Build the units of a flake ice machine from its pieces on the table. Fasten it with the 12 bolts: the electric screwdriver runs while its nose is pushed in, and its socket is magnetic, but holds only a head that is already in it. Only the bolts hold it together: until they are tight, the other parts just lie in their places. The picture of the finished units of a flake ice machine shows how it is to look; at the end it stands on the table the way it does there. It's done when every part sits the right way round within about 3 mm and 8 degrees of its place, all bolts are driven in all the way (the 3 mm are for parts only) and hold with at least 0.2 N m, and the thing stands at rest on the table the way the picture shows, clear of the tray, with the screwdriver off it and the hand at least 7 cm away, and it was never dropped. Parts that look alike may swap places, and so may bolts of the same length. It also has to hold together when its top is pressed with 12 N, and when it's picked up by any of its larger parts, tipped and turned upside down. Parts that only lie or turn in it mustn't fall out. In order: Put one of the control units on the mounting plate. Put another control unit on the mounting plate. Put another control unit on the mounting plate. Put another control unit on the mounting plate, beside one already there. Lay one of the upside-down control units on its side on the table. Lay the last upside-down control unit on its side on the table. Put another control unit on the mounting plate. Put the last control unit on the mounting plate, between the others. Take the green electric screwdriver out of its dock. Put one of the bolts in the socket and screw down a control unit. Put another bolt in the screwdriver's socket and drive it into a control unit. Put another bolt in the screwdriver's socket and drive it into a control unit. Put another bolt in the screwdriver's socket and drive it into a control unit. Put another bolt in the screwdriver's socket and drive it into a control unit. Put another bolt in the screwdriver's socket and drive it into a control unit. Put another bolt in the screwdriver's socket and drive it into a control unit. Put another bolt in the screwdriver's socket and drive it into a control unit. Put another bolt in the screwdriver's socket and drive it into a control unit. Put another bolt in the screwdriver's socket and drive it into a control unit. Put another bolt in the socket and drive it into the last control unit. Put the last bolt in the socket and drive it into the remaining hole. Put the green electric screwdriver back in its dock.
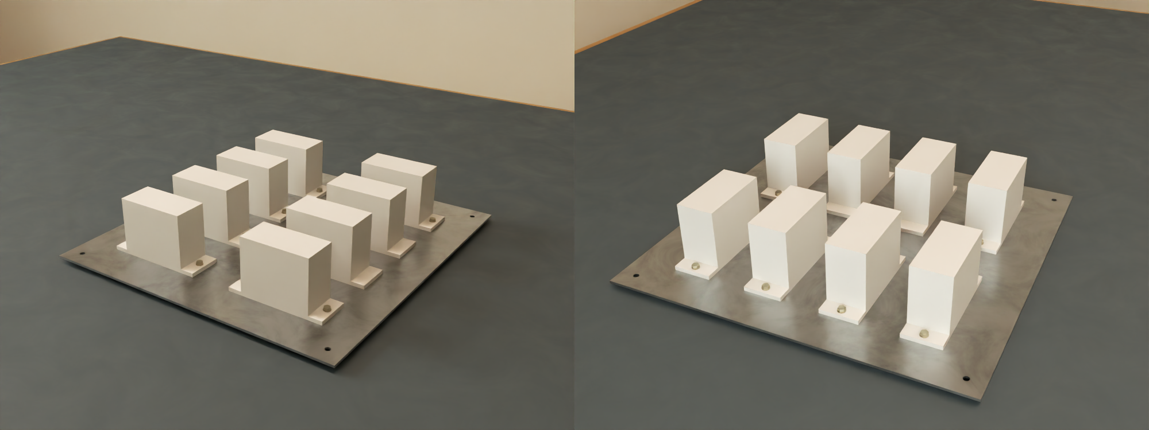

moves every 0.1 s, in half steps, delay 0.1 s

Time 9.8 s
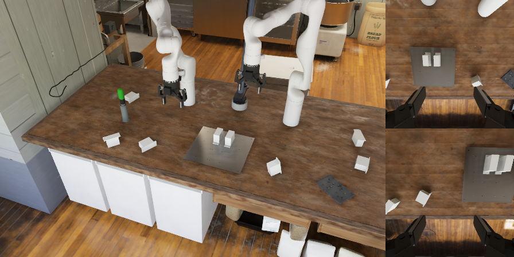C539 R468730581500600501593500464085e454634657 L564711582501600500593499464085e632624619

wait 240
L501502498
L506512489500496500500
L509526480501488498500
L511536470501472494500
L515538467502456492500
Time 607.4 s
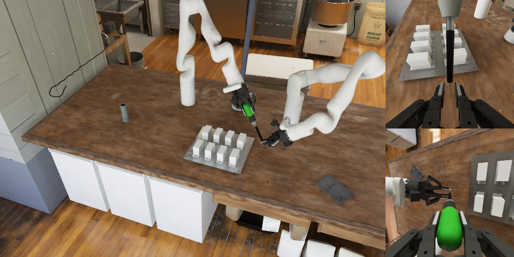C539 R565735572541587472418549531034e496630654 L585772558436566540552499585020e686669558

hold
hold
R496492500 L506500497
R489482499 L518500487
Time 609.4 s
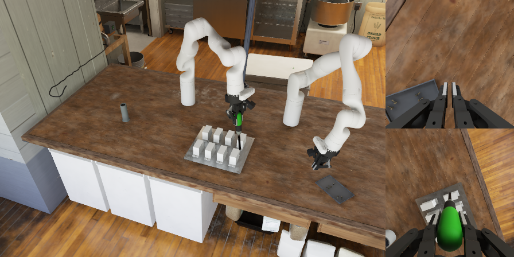C539 R547732549510599495438502421034e504653620 L642779516484598510474486596007e664649567

R480508469505462512500 L582514469486468475500
R482518466504470509500 L571520472490478481500
R488530471503482506500 L558532481495488488500
R491546484501492503500 L539542487
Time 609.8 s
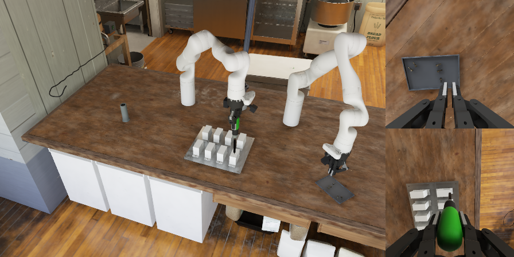C539 R542734542503600500460501408034e508665610 L658782509499600501454498589007e661649565

R496552495 L524540493
R497550501 L511532497
R500542504 L503520499
R500532504
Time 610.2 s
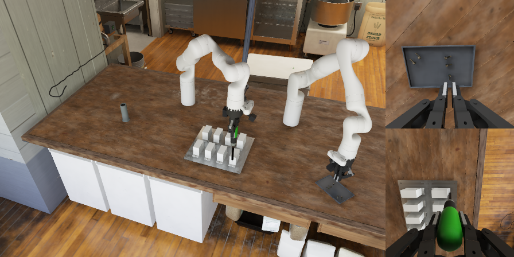C539 R541745541502600500462501408034e506665610 L662790508500600501453499588007e663653561

R499520502
L498500499
R498500499
hold
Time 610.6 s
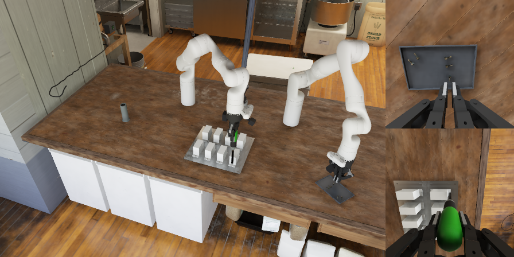C539 R541749542503600500462501408034e506664610 L662790508500600501453499588007e663653561

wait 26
R499500502
R501504503
R500506504
R501506503
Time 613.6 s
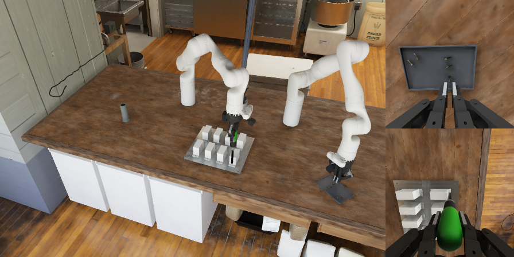C539 R541750542502600500462501408034e505664610 L662791508500600501453499588007e663653561

R500506500
R500506500
R499506502
R499506502
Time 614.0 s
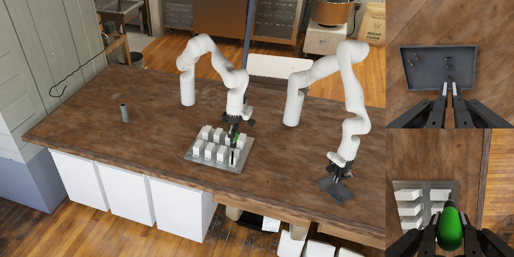C539 R541751542503600499462500408034e505664611 L662791508500600501453499588007e663653561

R497506501
hold
R498504499
hold
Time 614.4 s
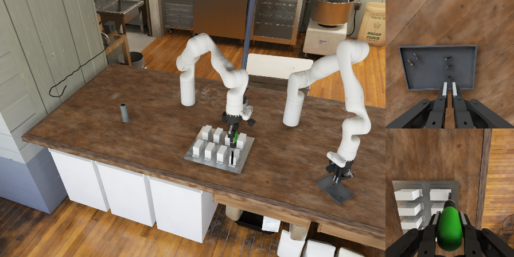C539 R541751542503600499462501408034e505664611 L662791508500600501453499588007e663653561

R503502499501500503500
hold
R504502502
R500502504
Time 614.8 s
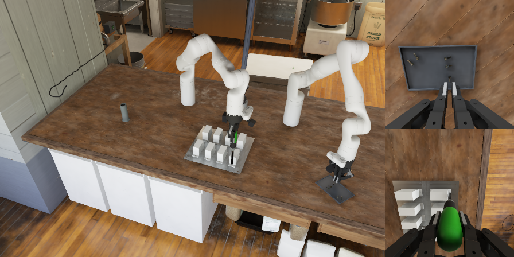C539 R542751542502600500462500408034e506664610 L662791508500600501453499588007e663653561

R498500504
R496500503
R496500503
R496500500
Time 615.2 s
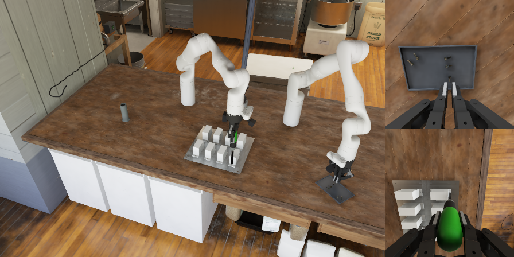C539 R541751543502600500462500408034e505664611 L662791508500600501453499588007e663653561

R496500498
R498500495
hold
R505500496
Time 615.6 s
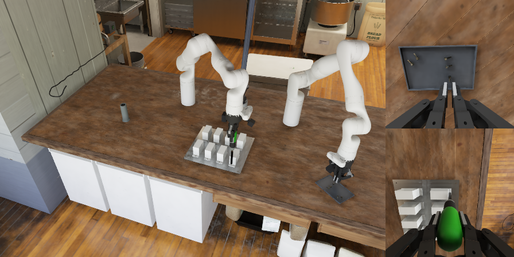C539 R541751542502600501462501408034e505665610 L662791508500600501453499588007e663653561

hold
R506500501
hold
R503498504
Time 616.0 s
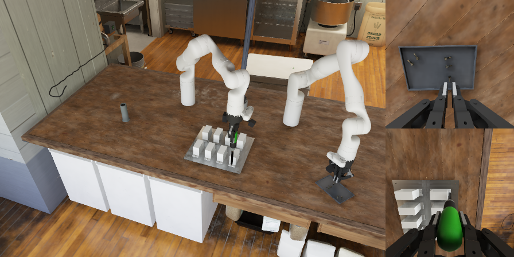C539 R541751542501600500462500408034e506664610 L662791508500600501453499588007e663653561

R500500504
R497500505
R495498502
R494496499
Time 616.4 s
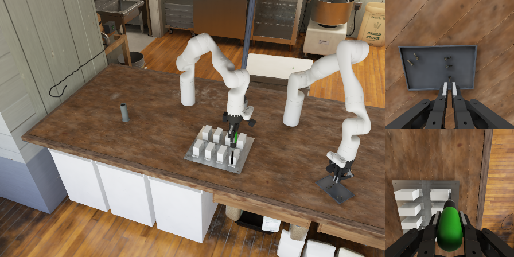C539 R541752543502600499462500408034e505663611 L662791508500600501453499588007e663653561

hold
R499500497
R504500497
R503500499
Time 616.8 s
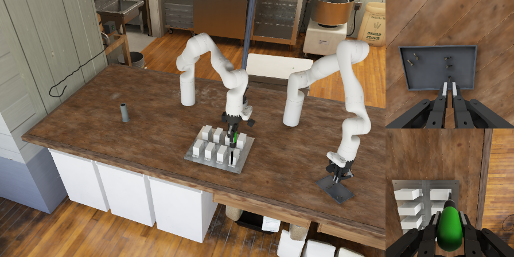C539 R541751542502600500462501408034e505664610 L662791508500600501453499588007e663653561

hold
hold
hold
hold
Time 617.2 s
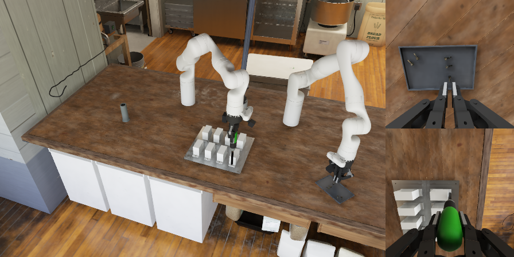C539 R541752542502600500462501408034e505664610 L662791508500600501453499588007e663653561

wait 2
R500504500
R501508498
hold
R500502500
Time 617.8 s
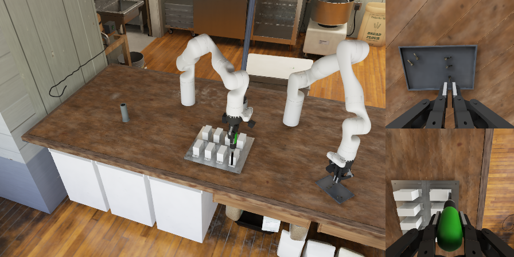C539 R541753542502600500462501408034e505664610 L662791508500600501453499588007e663653561

hold
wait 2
R500504500
R500508500
R500510500
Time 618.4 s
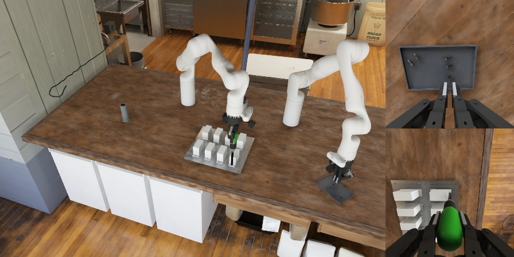C539 R541753542502600500462501408034e506664610 L662791508500600501453499588007e663653561

R500510500
R500510500
hold
R500512500
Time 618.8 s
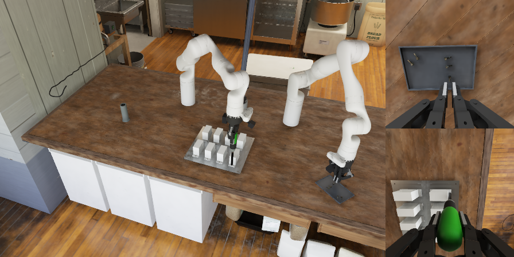C539 R541753542502600500462501408034e506665610 L662790508500600501453499588007e663653561

R500512500
hold
R500512500
R500514500
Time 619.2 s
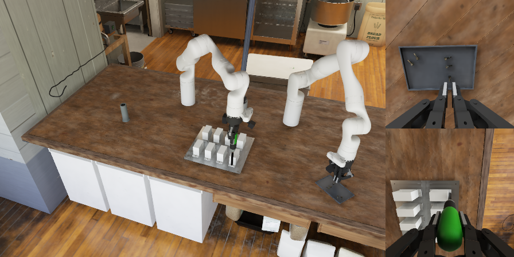C539 R541753542502600500462501408034e506665610 L662790508500600501453499588007e663653561

hold
hold
hold
R500514500
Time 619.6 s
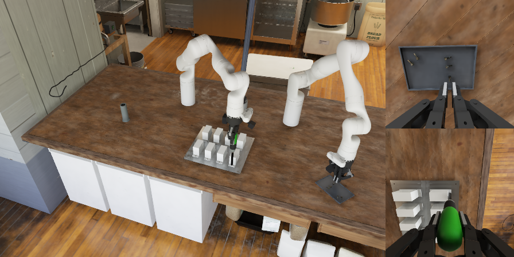C539 R541754542502600500462501408034e506665610 L662790508500600501453499588007e663653561

hold
hold
hold
hold
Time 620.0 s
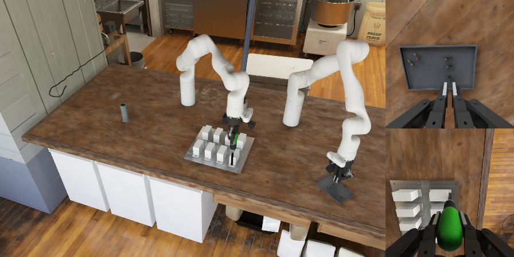C539 R541754542502600500462501408034e506665610 L662790508500600501453499588007e663653561

R500514500
hold
hold
hold
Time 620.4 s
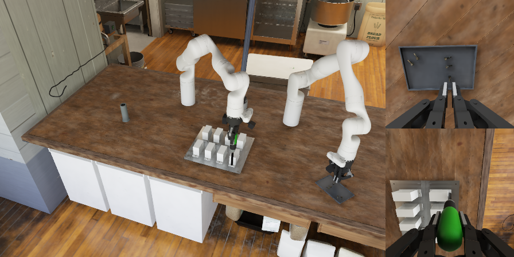C539 R541754542502600500462501408034e506665610 L662790508500600501453499588007e663653561

R500514500
hold
hold
R500514500
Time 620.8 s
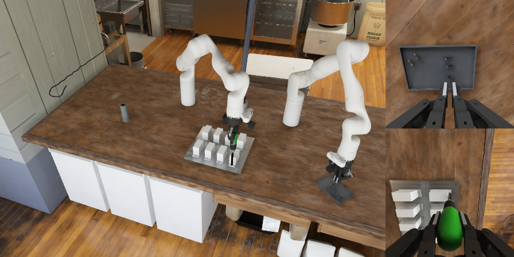C539 R541754542502600500462501408034e506665610 L662790508500600501453499588007e663653561

hold
hold
hold
R500514500
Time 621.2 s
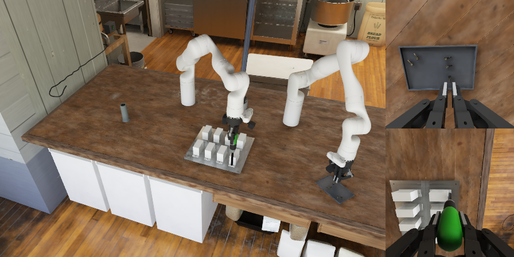C539 R541754542502600500462501408034e506665610 L662790508500600501453499588007e663653561

hold
hold
hold
R500514500
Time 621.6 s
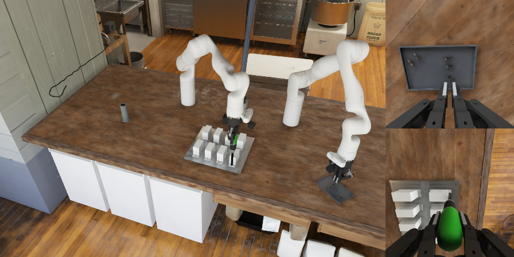C539 R541754542502600500462501408034e506665610 L662790508500600501453499588007e663653561

hold
hold
hold
R500514500
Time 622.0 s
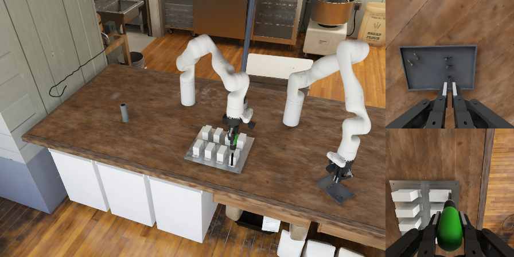C539 R541754542502600500462501408034e506665610 L662790508500600501453499588007e663653561

L500504500
L500508500
L502512501
R500514500 L502512501
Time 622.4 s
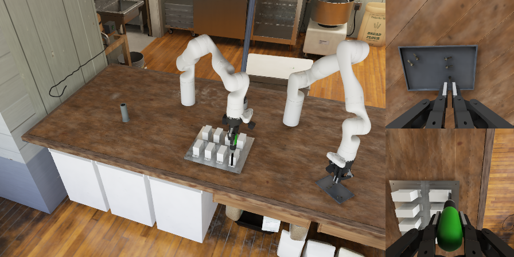C539 R541754542502600500462501408034e506665610 L662792508500600501453499588007e663654560

L502514501
L500514500
L500512500
R500514500 L500508500
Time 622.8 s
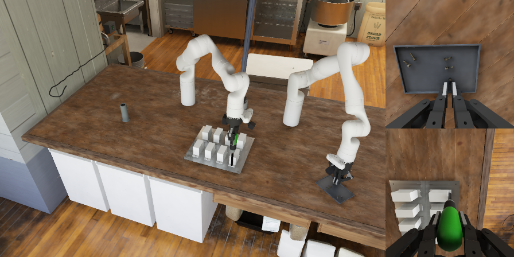C539 R541755542502600500462501408034e506665610 L662794508500600501453499588007e664656559

L500506500
hold
L500506500
R500514500 L501506498500500500495
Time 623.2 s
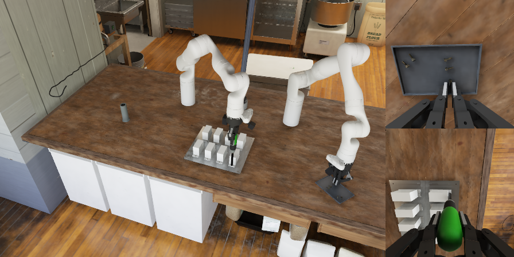C539 R541755542502600500463501407034e506665610 L662795508500600501453499588007e664656559

hold
hold
hold
L500500500
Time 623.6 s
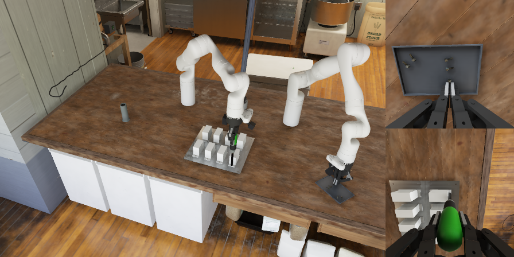C539 R541755542502600500462501408034e506665610 L663795507500600501453499589001e664656559

hold
hold
L500506500
hold
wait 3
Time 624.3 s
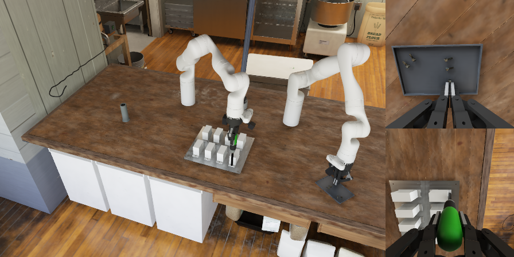C539 R541755542502600500462501408034e506665610 L663795507500600501453499589001e664656559

hold
hold
hold
hold
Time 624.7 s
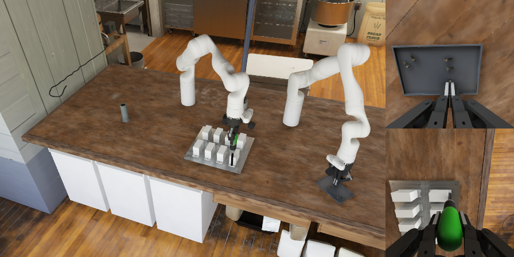C539 R541755542502600500462501408034e506665610 L663795507500600501453499589001e664656559

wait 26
R499506502 L500500500
R497492501 L499486502
R497470501 L491468509
R498444499 L473450517499500502500
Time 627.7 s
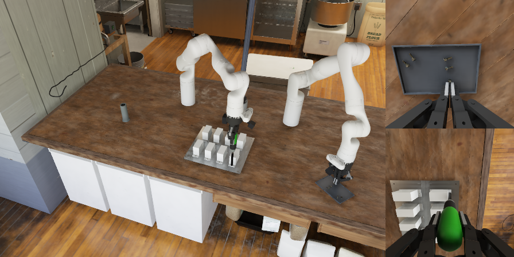C539 R541753542502600500462501408034e505664610 L662792508500600501453499588001e663654561

R500414500 L453452534502506508500
R505410503 L434462544503514515500
R510430512499500497500 L426476554506522523500
R517450523498500492500 L421482555506528531500
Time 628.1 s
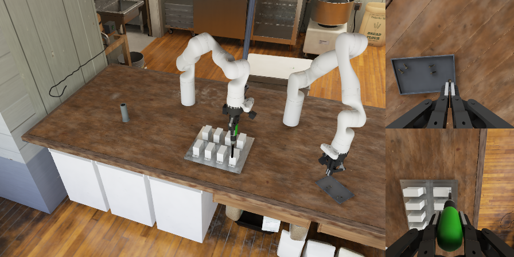C539 R542737543503600500462501408034e507663612 L649784517490599503462494592001e664647569

R525468534496500486500 L423484554506530535500
R527486539495500479500 L424484553504530539500
R526492541492500473500 L424484557502530539500
R527492544490500468500 L425484555499530540500
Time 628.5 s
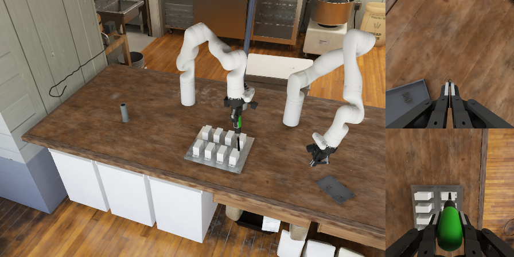C539 R547734550516599496462502408034e498651621 L634780528468594510486485598001e676649573

R531492548490500468500 L423484556499530540500
R533494549491500466500 L423484554496528541500
R535494550491500466500 L424484553495526540500
R530494550492500468500 L425484555494526542500
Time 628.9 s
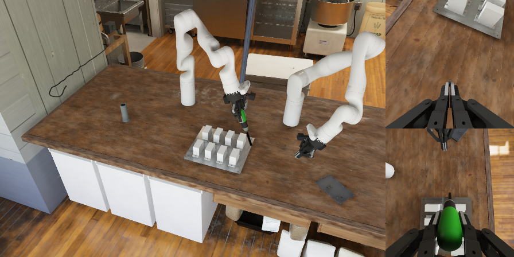C539 R554733560539592489463504407034e486640634 L618777540446583516510487599001e689655575

R526496545493500476500 L424484557492524541500e568556495
R518496534494500486500 L423484556492520536500
R511496522499500493500 L420486553494514528500
R504496509 L420490548495508518500
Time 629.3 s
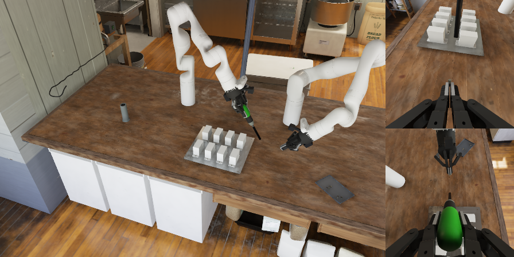C539 R559733568549586485463505407034e481636641 L602773551430568522527497596001e700665573

R501498503 L427494540
L437496530
L451496519501500503500
L467498512
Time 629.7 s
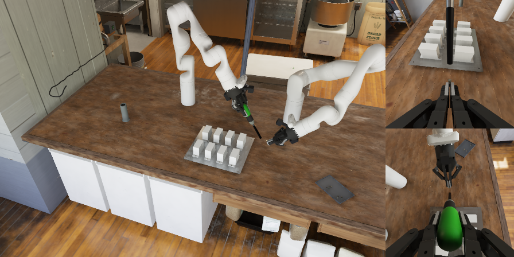C539 R559733568549586486463506407034e481636640 L589772558428566522529499596001e697667568

L478500507500500500500
hold
hold
R500498500498500499500
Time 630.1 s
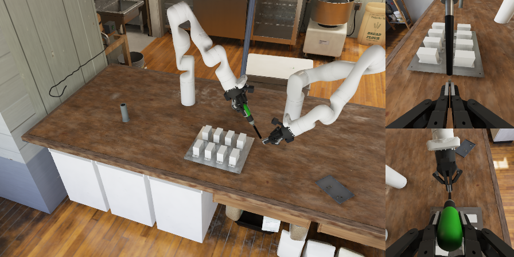C539 R559733568549586486463506407034e481636640 L586772559428566522529499596001e695667567

L500500500
hold
hold
hold
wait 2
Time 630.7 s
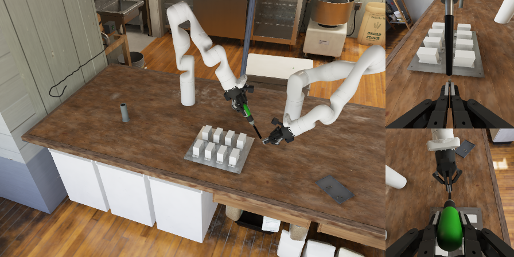C539 R559733568549586485463505407034e481636641 L586772559428566522529499596001e695667567

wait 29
R503502499
R507506499
R510510498
R510508498
R507508499
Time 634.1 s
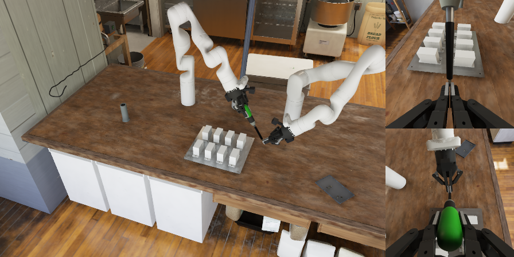C539 R561735568549586485463505407034e481637639 L586772559428566522529499596001e695667567

R504506500
R504506500505508498500 L500498500
R503504499511520497500
R502502501516528495500
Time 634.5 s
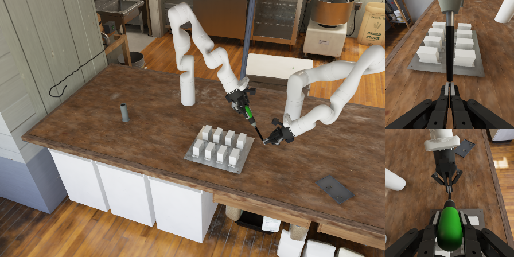C539 R561735568550586485457509410034e482637639 L586772559428566522528499596001e695666567

R499500502516530495500
R499500502518530496500
R501500503518532496500
R500500500518532496500
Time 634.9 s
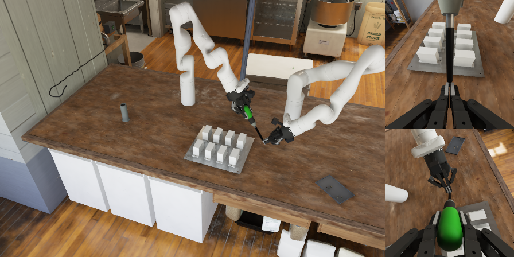C539 R562735568549586485439522424034e484636640 L586772559428566522529499596001e695667567

R500500500518532496500
R497500501518530496500
R499500502516530495500
R499500502518532496500
